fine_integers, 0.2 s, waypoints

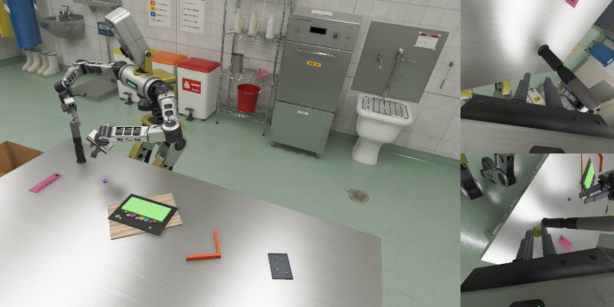R 370 -142 148, 0 68 -74, 20 72 66, 17. L 400 130 130, 0 -71 -71, 48 -62 62, 29. Base. Camera 902 1476 986, -62 -57 -53, -71 70 9
37027,-14237,14792,-2926,-28448,-11108,1732,40042,12995,13013,22957,5901,-2458,2851,0,0,0

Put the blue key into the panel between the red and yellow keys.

35932,-10401,15956,-2708,-26581,-14632,944,38196,10918,13774,20562,5282,-3016,3051,-1,-4,-1
